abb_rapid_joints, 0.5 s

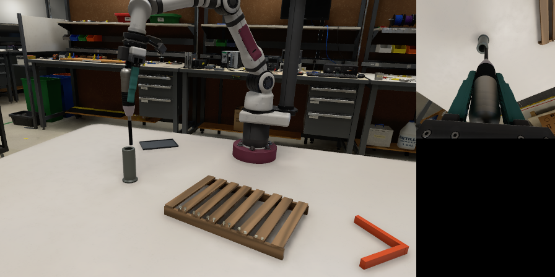R joints 42 28 76 -21 77 -23, 367 -326 267, 14 -12 -98, 65 76 0, 36. Camera 1126 136 428, -91 -27 -31, -29 96 3
MoveAbsJ [41.8,27.6,75.9,-21.5,77.4,-23.1], vmax, fine, tool0;
g_MoveTo 35.8;

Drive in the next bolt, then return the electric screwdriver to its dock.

MoveAbsJ [43.1,31.3,84.8,-16.6,61.5,-16.5], vmax, fine, tool0;
g_MoveTo 25.2;
